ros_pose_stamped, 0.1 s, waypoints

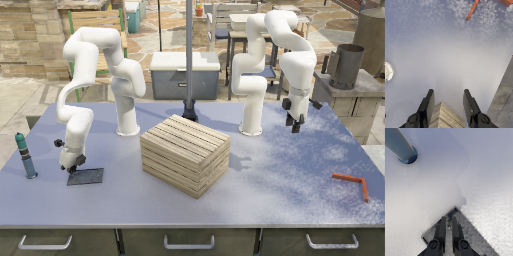R 434 -512 48, -21 -31 -93, -83 56 0, 10. L 401 431 249, 0 0 -100, 98 17 0, 50. Camera 1581 5 976, -85 1 -53, 1 100 0
right_pose: {position: {x: 0.4344, y: -0.5122, z: 0.0478}, orientation: {x: 0.460, y: -0.867, z: 0.090, w: 0.168}}
right_gripper: {position: 0.0102}
left_pose: {position: {x: 0.4012, y: 0.4307, z: 0.2490}, orientation: {x: 0.643, y: 0.766, z: 0.000, w: 0.001}}
left_gripper: {position: 0.0504}

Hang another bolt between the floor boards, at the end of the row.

right_pose: {position: {x: 0.4355, y: -0.5132, z: 0.0458}, orientation: {x: 0.460, y: -0.867, z: 0.090, w: 0.168}}
right_gripper: {position: 0.0104}
left_pose: {position: {x: 0.4013, y: 0.4303, z: 0.2496}, orientation: {x: 0.638, y: 0.770, z: 0.001, w: -0.001}}
